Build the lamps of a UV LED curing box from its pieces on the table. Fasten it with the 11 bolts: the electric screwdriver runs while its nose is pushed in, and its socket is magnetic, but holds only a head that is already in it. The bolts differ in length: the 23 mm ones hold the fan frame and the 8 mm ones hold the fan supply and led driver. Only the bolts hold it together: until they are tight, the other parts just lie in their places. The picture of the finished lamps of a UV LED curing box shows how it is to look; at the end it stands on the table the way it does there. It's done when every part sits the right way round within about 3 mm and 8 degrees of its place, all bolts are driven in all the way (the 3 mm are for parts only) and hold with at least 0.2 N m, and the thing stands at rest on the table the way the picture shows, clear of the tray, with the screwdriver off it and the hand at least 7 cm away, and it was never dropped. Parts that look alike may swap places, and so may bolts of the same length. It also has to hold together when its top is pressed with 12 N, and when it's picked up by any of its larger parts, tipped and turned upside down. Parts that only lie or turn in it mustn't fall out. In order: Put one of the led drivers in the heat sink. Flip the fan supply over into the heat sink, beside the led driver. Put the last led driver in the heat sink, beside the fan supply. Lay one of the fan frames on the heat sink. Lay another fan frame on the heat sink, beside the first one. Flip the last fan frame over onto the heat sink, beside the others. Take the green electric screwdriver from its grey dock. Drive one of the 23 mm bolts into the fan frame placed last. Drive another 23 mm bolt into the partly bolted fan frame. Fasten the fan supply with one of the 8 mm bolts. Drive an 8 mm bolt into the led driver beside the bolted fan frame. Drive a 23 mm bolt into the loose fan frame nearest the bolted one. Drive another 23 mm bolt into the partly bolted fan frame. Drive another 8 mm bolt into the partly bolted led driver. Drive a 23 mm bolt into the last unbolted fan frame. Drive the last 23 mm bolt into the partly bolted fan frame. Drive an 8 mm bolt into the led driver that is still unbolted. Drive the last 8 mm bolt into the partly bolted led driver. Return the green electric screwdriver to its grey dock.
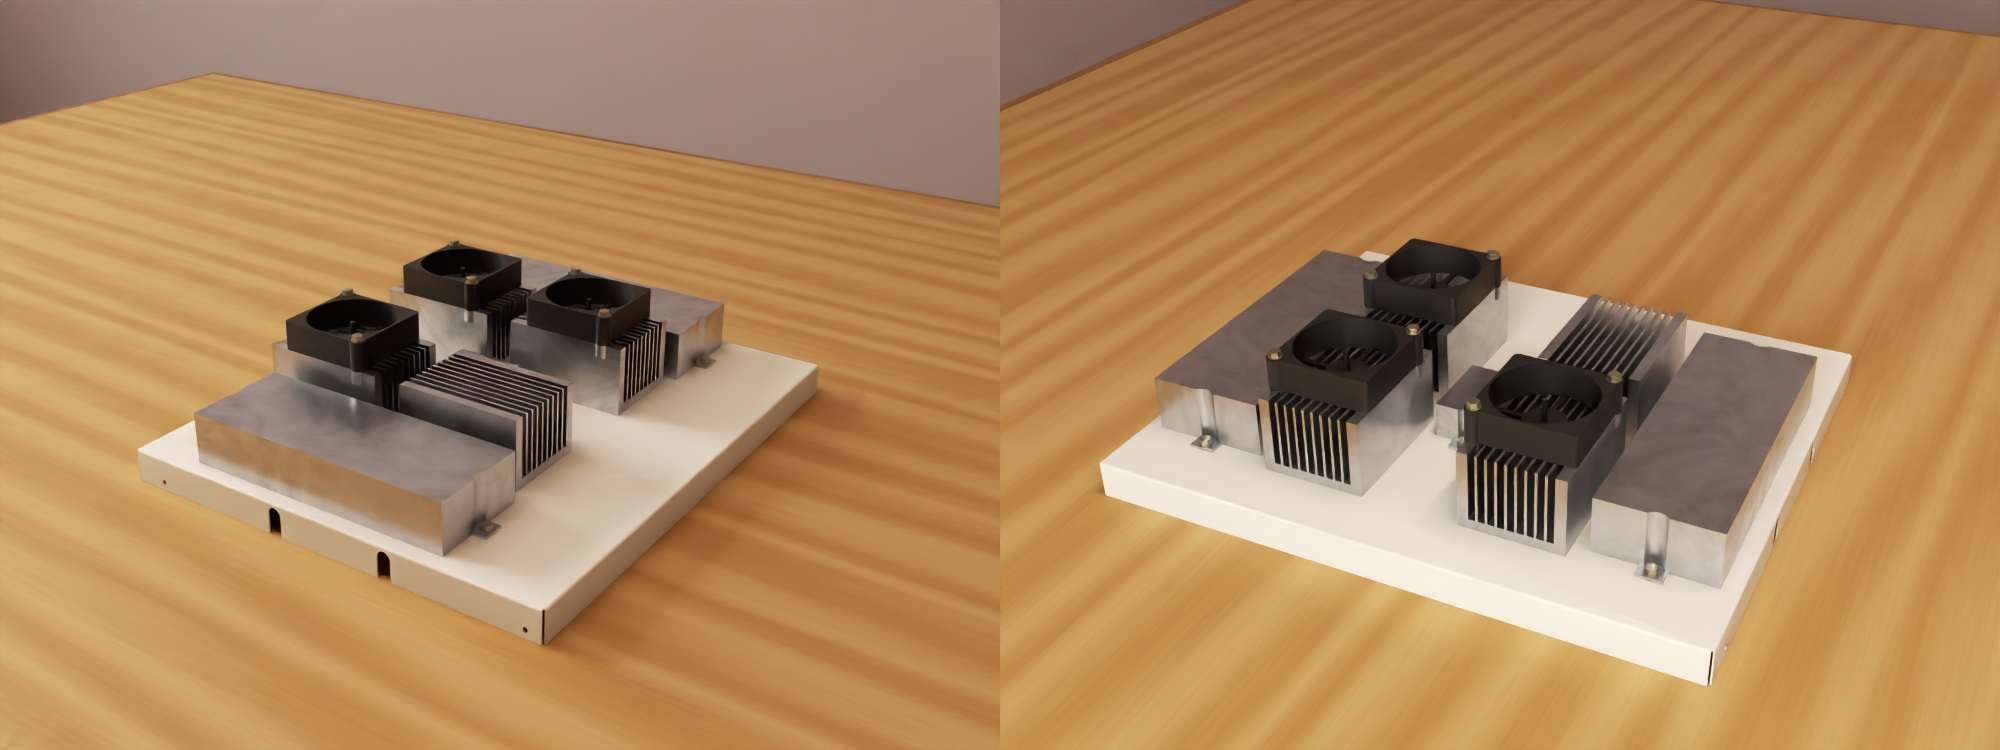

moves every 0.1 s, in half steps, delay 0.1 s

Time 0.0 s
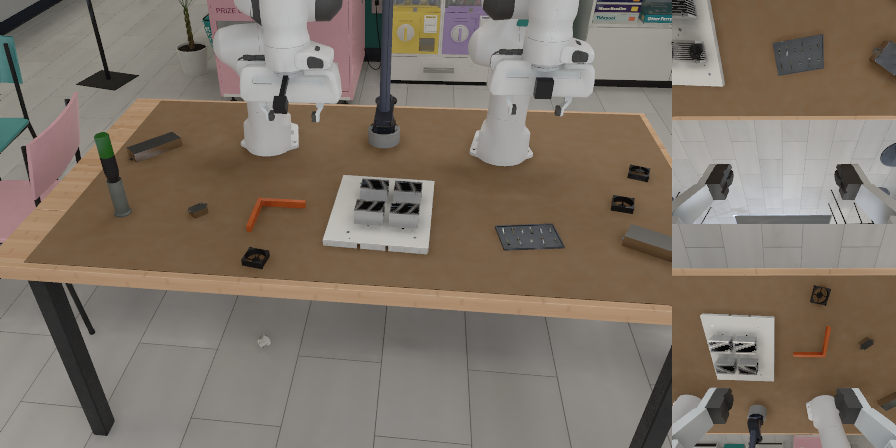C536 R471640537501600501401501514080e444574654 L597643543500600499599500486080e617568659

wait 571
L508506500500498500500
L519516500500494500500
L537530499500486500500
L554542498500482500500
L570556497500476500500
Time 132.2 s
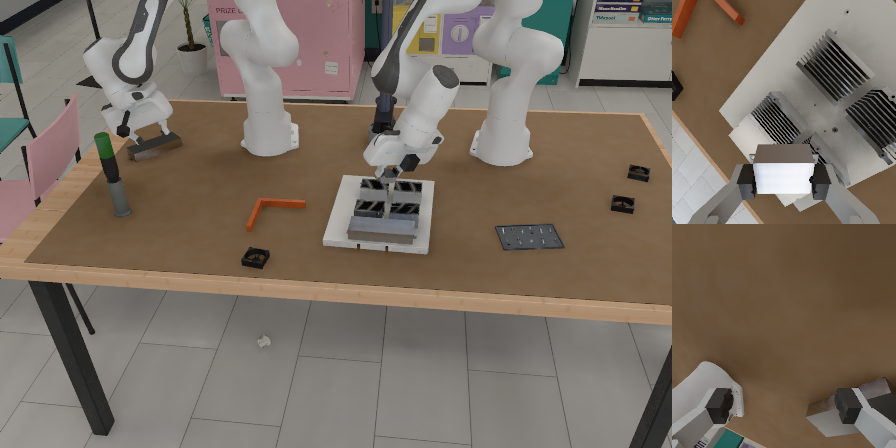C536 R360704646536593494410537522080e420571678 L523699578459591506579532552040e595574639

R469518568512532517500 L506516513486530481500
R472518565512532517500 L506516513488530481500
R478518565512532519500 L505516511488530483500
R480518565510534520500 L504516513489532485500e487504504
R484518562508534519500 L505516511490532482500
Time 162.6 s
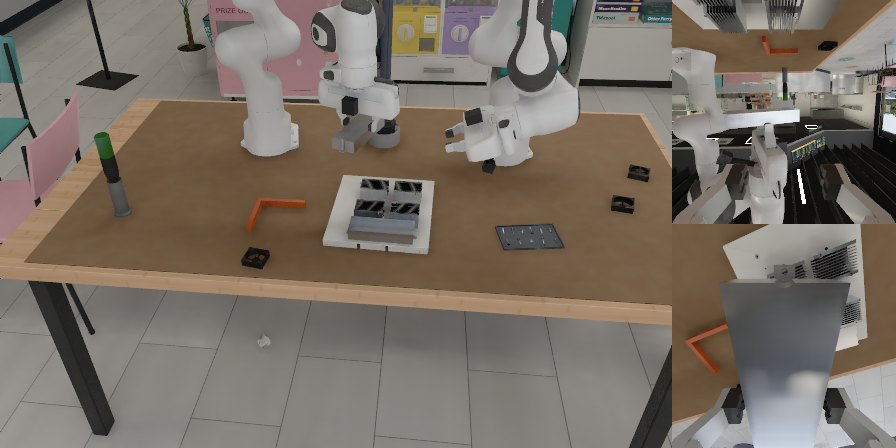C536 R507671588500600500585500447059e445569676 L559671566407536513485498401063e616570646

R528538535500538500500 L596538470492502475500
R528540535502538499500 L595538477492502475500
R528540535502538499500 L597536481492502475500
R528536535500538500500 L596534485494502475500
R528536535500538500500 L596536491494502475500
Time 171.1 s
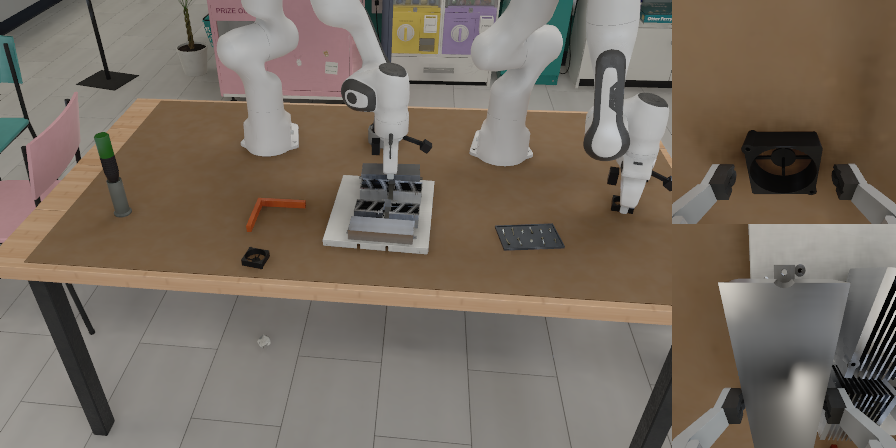C536 R529719615501600501489501401059e468580655 L680730585500600500463500407075e635584616

R500508500
R500502500
R500500500
L500500500500500500492
R500498500
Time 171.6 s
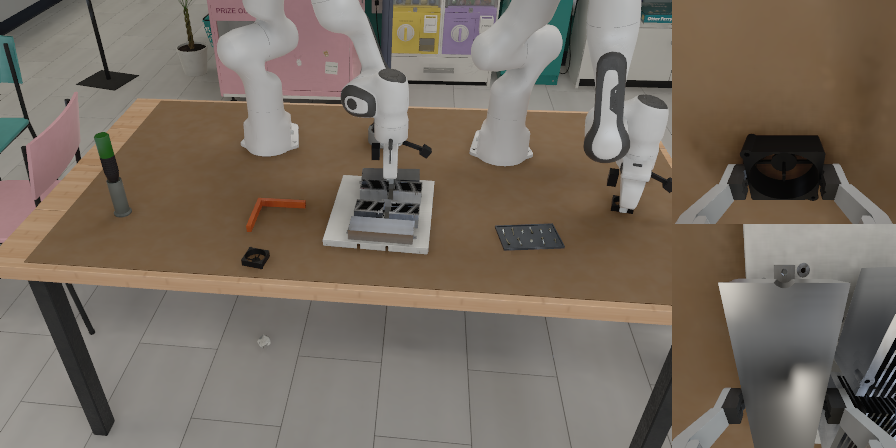C536 R529722615501600500489500401059e470582653 L680731586500600500463500407052e635584615

R500498500
R500500500
hold
R500498500
hold
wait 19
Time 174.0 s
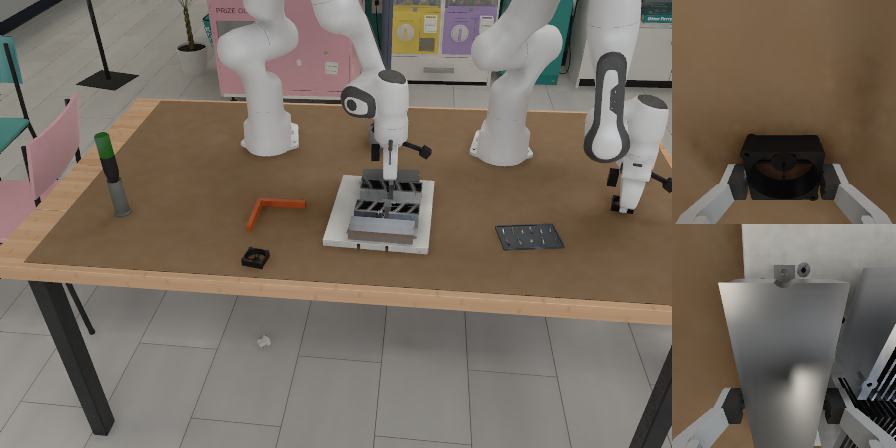C536 R529723615501600500489500401059e471582653 L680731586500600500463500407052e635584615

hold
R500502500500500500514
R500502500500500500504
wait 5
R500498500
R501494502
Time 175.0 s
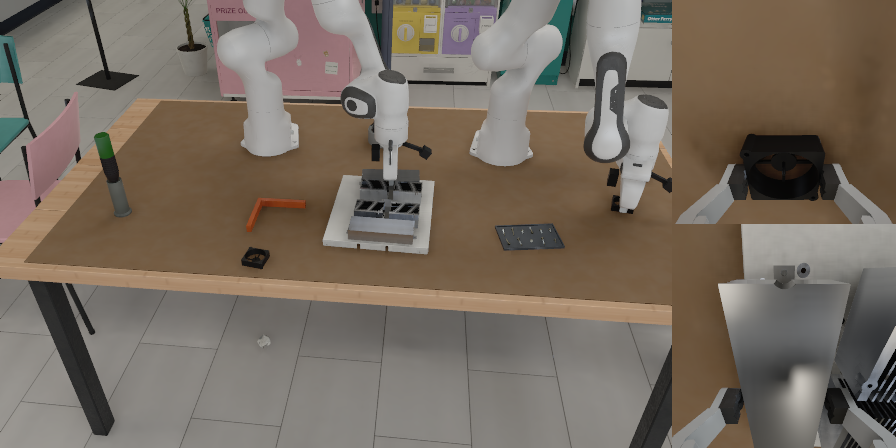C536 R529723615501600500490500401063e471582653 L680731586500600500463500407052e635584615

R501486502
R501480502
R506478505
R514482510500500500460
R520490517501500502460
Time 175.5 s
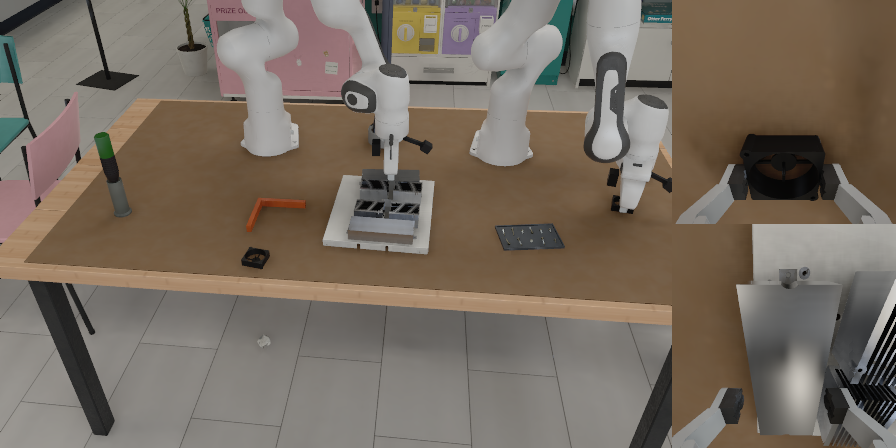C536 R530719616501600500489500401063e469580655 L680731586500600500463500407052e635584615

R525496520501500502460
R525498521500500500460
R526500523500500500460
R525502521500500500472
R525504521
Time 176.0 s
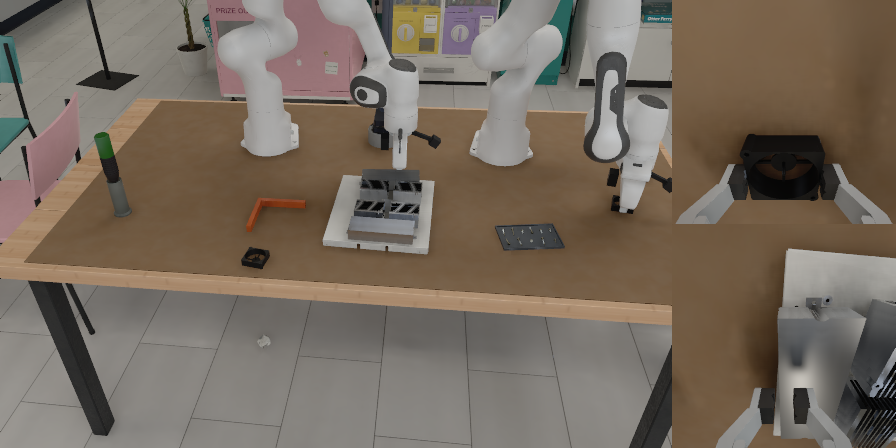C536 R537718621500600500489500401007e470580657 L680731586500600500463500407052e635584615

R522506518
R519508515500498500500
R514514510
R508518506
R503522501e518512497
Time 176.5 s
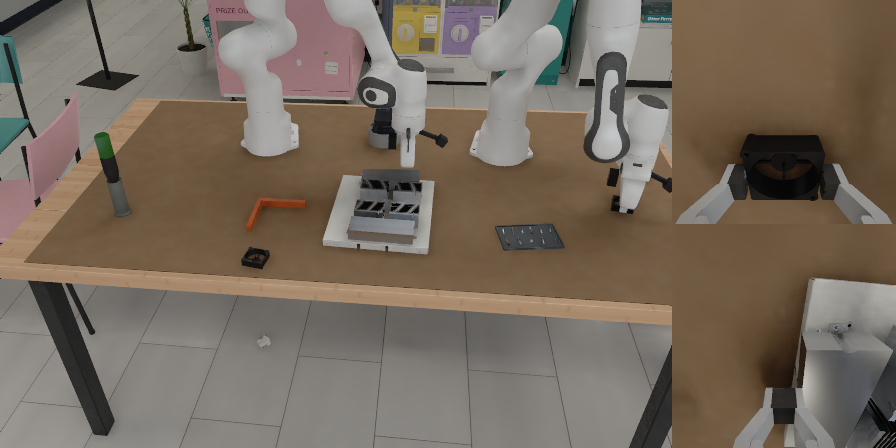C536 R542720625500600500490500400000e474582657 L680731586500600500463500407052e635584615

R501520497
R502514493500502500500
R501508491500504500500
R501502489500504500500
R501500491500506500500
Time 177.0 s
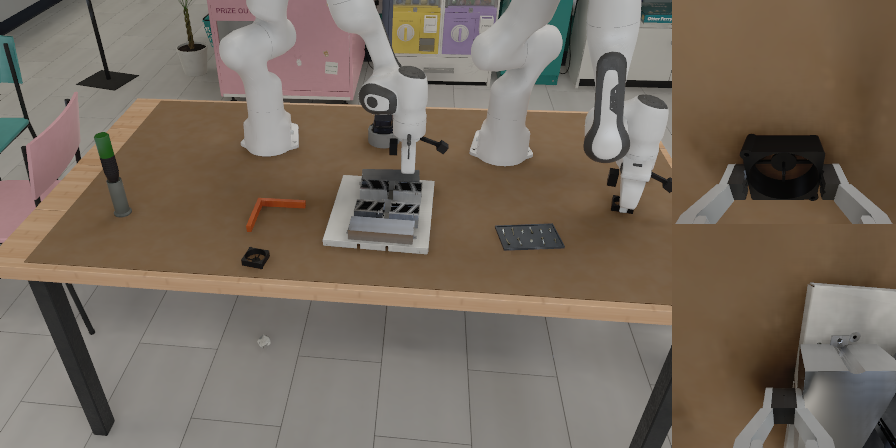C536 R542724624500600501488501401000e477585655 L680731586500600500463500407052e635584615

R503500491500506500500
R503500491500506500500
R501500491500506500500
R502500493500506500500
R500500494500506500500
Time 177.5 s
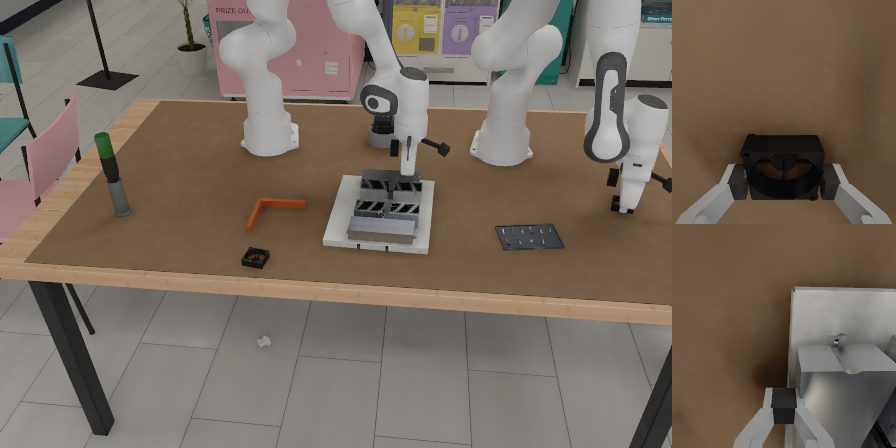C536 R543724622500600501483501401000e478585655 L680731586500600500463500407052e635584615

hold
hold
R500500500
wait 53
L500498500
R501496502 L500494500
R501490504 L500484500
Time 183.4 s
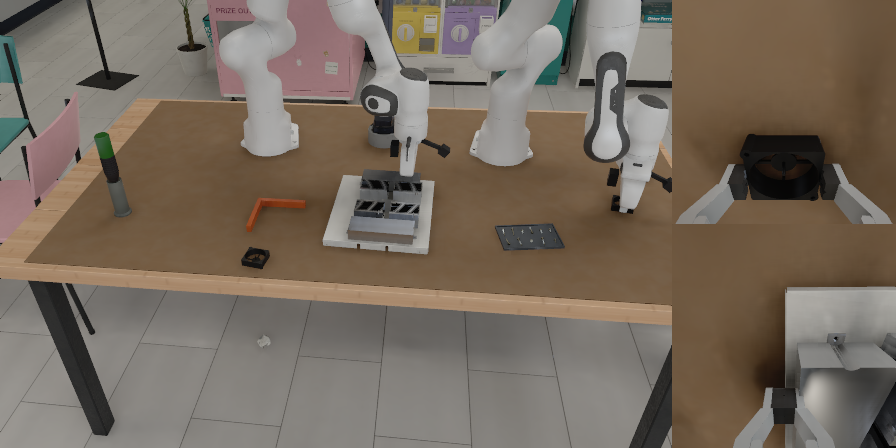C536 R543724621500600501481501402000e478585654 L680731586500600500463500407052e635584615

R502472506 L500468500
R498456507 L497456497
R493440498 L489452485500504500500
R484438488500500500540 L482454470500508500500
R466448473500500500540 L471464453500514500500
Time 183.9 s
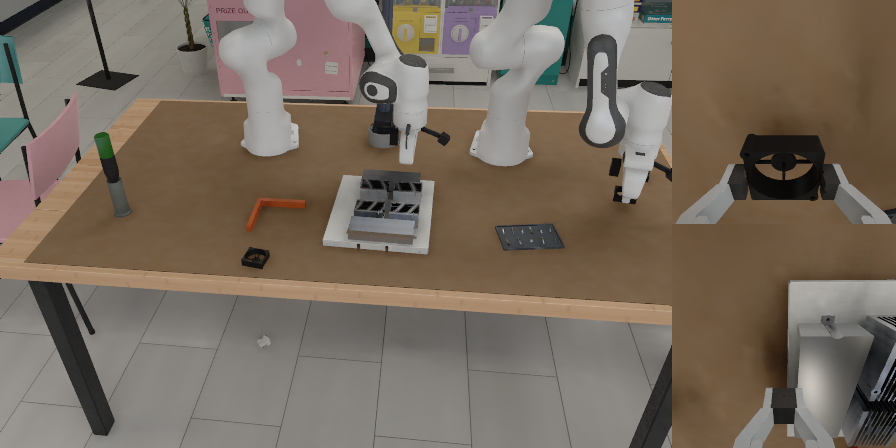C536 R542714622500600500481501402000e472581659 L679722583500600500461500408052e630579622

R446468460500502500540 L458474438500518500500
R431486446501504502540 L446482429500522500500
R425496441501502502540 L440486427500522500500
R422500438500502500534 L433490431500522500500e471502488
R422502438500504500500 L428490436498522501500
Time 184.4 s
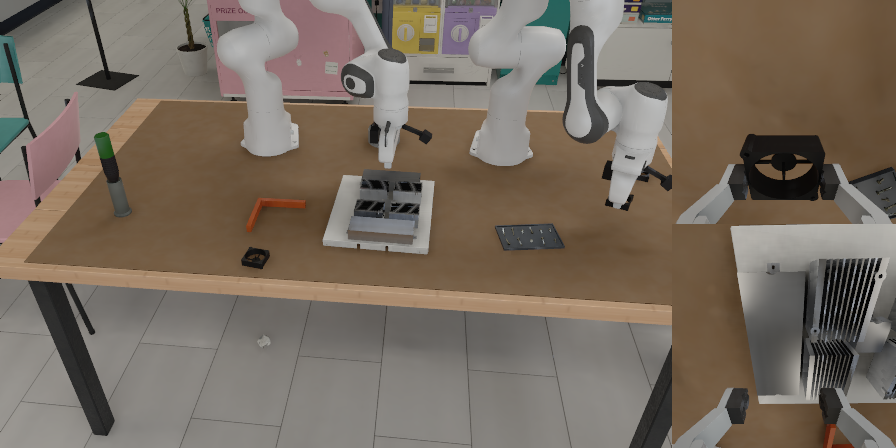C536 R526708609500600501480501402062e463576662 L666716566501600500446501416052e624576625

R424500436 L422490445498522501500
R424502436501504502500 L414490453501522502500
R424502436 L408492461501520502500
R424502438500504500500 L408492466498520501500
R422502438 L406492475498522501500
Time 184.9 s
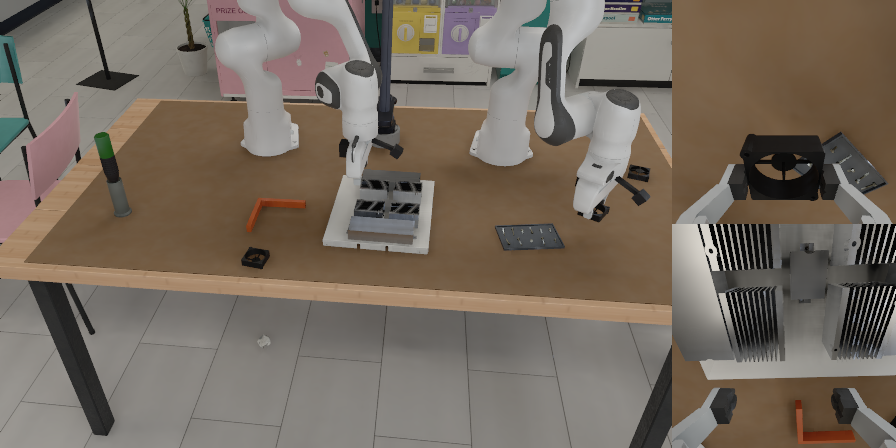C536 R506708593500600501478501403075e457575658 L644714554500600500431500428052e618577624

R420504439498504501500 L404492482500522500500
R423502440 L402490488501522502500
R425500441501504502500 L400490493501522502500
R427500439501504502500 L401490499500522500500
R424500438500504500500 L403490503500522500500
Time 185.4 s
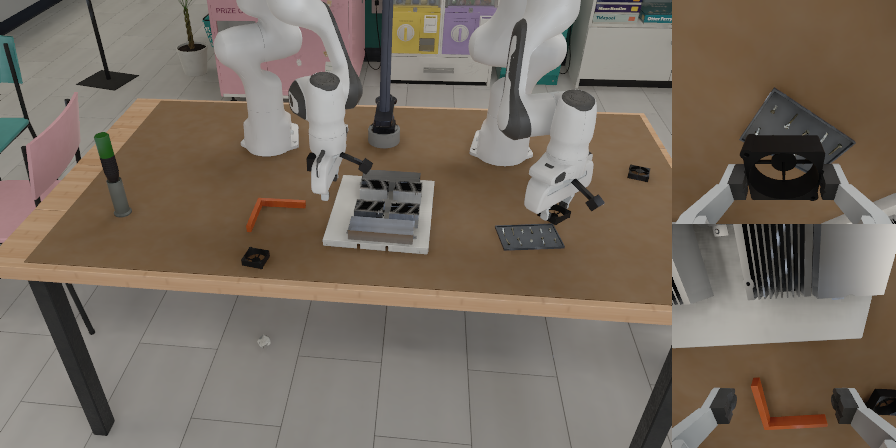C536 R486709577500600501475501403075e453576653 L618711550500600500418500443052e612576626

R424500436498504501500 L403486505499524503500
R424500436498504501500 L405486511501524502500
R425504435 L405486517500526500500
R428510436500504500500 L404486521500528500500
R427520439e493524458 L405486523501528502500
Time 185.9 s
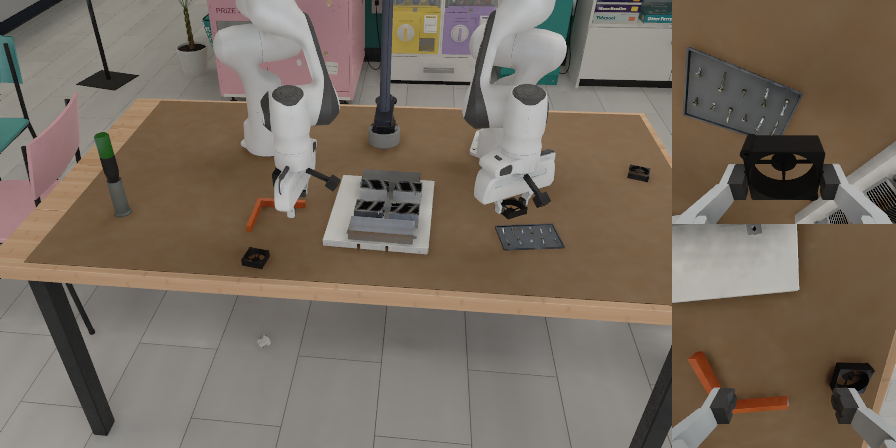C536 R466709560501600501472501404075e449579645 L593708553500600499407500463052e608574631

R425526441498504501500 L405490525501528502500
R427528445498504501500 L406492527500526500500
R432530448 L406492529500526500500
R444536455 L409494530501526502500
R457544463498502501500 L409494532501526502500
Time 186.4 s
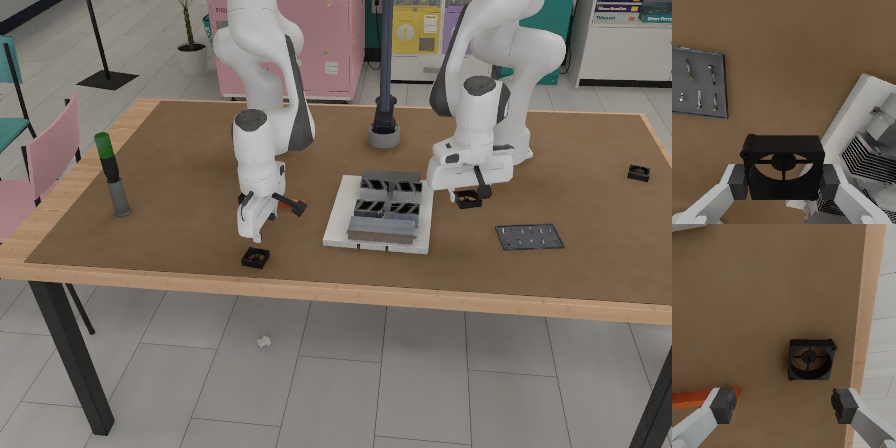C536 R448716545501600501470501405075e445587633 L568705560500600499401500487052e604574634

R474544477 L409496532500526500500
R486542490 L406494529500526500500
R499530496 L410498526500524500500e465508501
R500520500 L415502522501522502500
R502508499 L431510519500518500500
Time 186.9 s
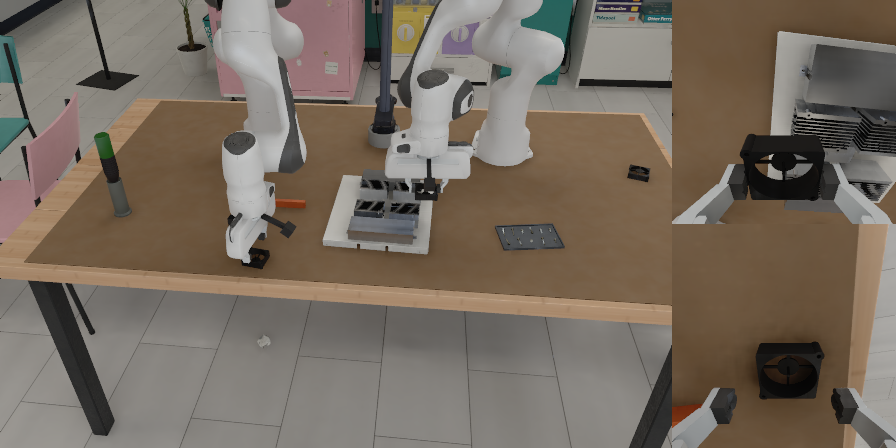C536 R442726541501600501469501405075e443595625 L544705567500600500401500510052e597575635

L452514513500514500500
L471516509
L489512504
L496508501
L500502500
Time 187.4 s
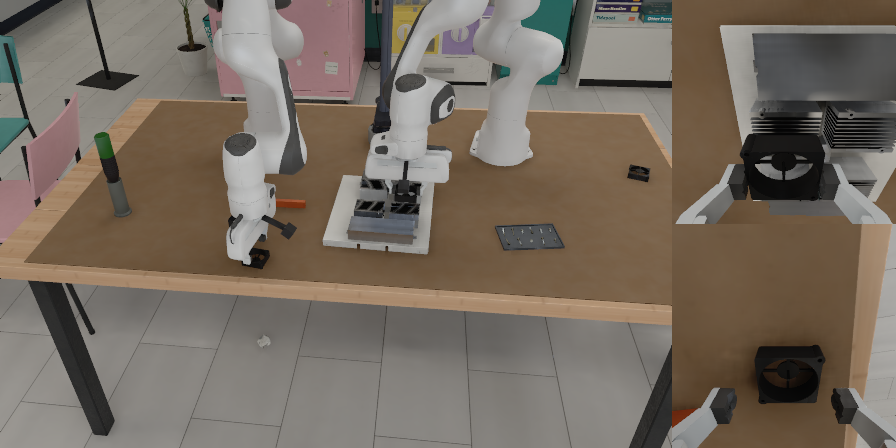C536 R443727541500600500469500405075e444595624 L535708570500600500402500518052e591577633

hold
hold
hold
L500500500
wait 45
R499500498 L500502500
R499502498 L500508500
R499508498 L499516498500502500500
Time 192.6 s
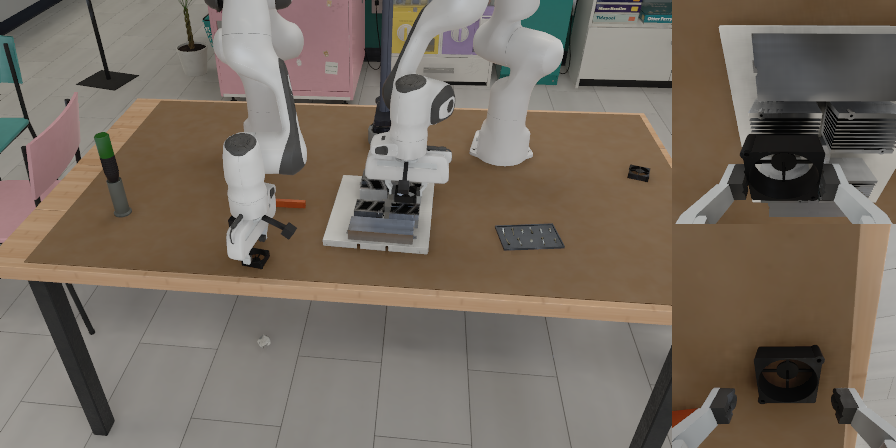C536 R443727541500600500469500405075e444595624 L535708570500600500402500518052e591577633

R499514498 L499524498
R499516498 L500528500
R499516496 L499528503502500499500
R499512498 L498520501
R500510500500498500473 L498514501500500500500
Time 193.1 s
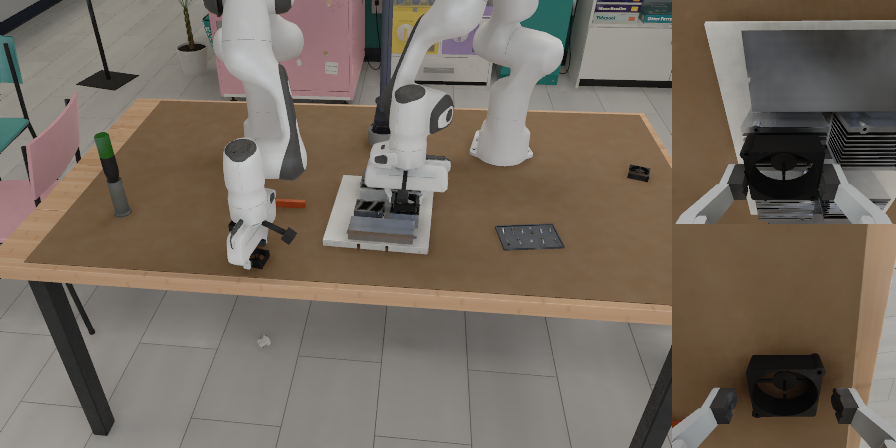C536 R442730540500600500469500405075e443598622 L535715570500600501402500519052e588580629

L500508500
L500508500
hold
R500500500500500500492 L500504500
hold
